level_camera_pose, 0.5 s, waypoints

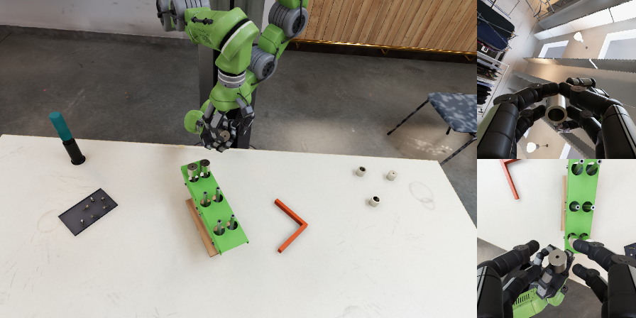R 8 512 548, -1 100 0, -87 0 -49, 41, tips 18 -29 147, 18 29 146, -18 29 147, -18 -29 147. L 4 566 580, 40 -50 -77, 38 -67 63, 0, tips 18 8 142, 18 -4 140, -18 -20 146, -18 20 146. Base. Camera 1591, 5 75 66, 100 -7 0
R502628387499600500413500451041t500500500i500500500m500500500r500500500 L501641395540450423538433563000t500500500i500500500m500500500r500500500 B500500500

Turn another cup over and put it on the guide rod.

R502634387500600500414500448040t500501500m500499500r500501500 Lt500497499i500506497m500525489r500476489
